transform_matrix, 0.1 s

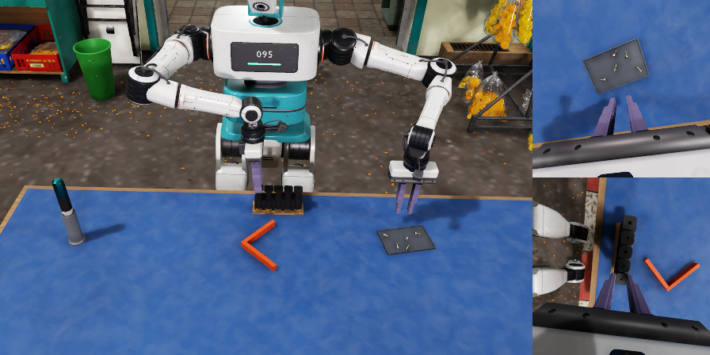R 370 -8 93, 8 8 -99, 100 0 8, 27. L 414 437 58, 1 1 -100, 0 -100 -1, 25. Base. Camera 1529 54 1082, -77 -2 -64, -4 100 1
right matrix: -0.010 0.997 0.081 0.370 0.997 0.003 0.079 -0.008 0.078 0.081 -0.994 0.093; gripper: 0.027
left matrix: 1.000 0.002 0.011 0.414 0.002 -1.000 0.006 0.437 0.011 -0.006 -1.000 0.058; gripper: 0.025
base: 0.000 0.000 0.000

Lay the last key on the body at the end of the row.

right matrix: -0.034 0.998 0.054 0.372 0.998 0.031 0.062 -0.004 0.060 0.056 -0.997 0.091; gripper: 0.000
left matrix: 1.000 0.004 0.011 0.415 0.004 -1.000 0.003 0.437 0.011 -0.003 -1.000 0.057
